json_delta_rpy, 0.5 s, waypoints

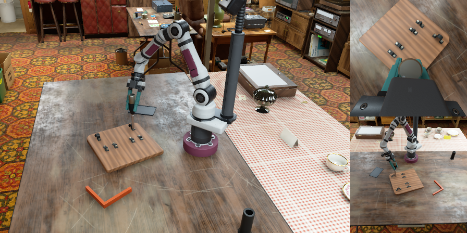R 99 -340 154, 48 8 -87, 17 -98 1, 32. Camera 1142 506 932, -74 -42 -52, -51 86 3

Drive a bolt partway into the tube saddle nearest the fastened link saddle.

{"arm": {"position": {"x": 0.4, "y": 1.3, "z": -2.5}, "rotation": {"roll": 0.5, "pitch": 0.1, "yaw": 0.5}, "grip": 0.00}}
